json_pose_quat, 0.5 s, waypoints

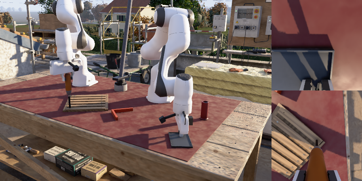R 548 20 964, 0 7 -100, 98 -17 -1, 34. L 485 717 776, 1 0 -100, -85 -53 -1, 16. Camera 1625 1195 1341, -80 -52 -28, -55 84 1
{"right": {"position": [0.548, 0.020, 0.964], "rotation": [0.027, -0.765, -0.642, -0.024], "gripper": 0.034}, "left": {"position": [0.485, 0.717, 0.776], "rotation": [0.002, -0.876, 0.482, -0.003], "gripper": 0.016}}

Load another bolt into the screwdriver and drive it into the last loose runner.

{"right": {"position": [0.547, 0.019, 0.958], "rotation": [0.026, -0.766, -0.642, -0.028], "gripper": 0.025}}
